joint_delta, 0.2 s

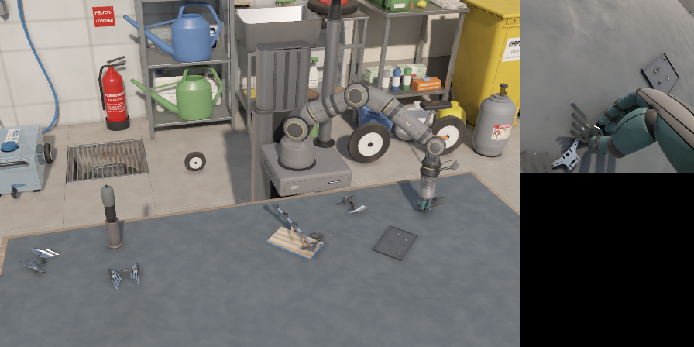R joints -56 46 -14 74 -10 61 89, 434 349 777, -26 17 -95, 75 -58 -31, 17, tips 13 24 105, 18 54 106, 3 54 105. Torso joints 430. Base. Camera 1788 -625 1843, -82 23 -52, 26 97 1

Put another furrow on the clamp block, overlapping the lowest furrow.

R500500500500500500500492t500505500i500495500m500496500 B500500500
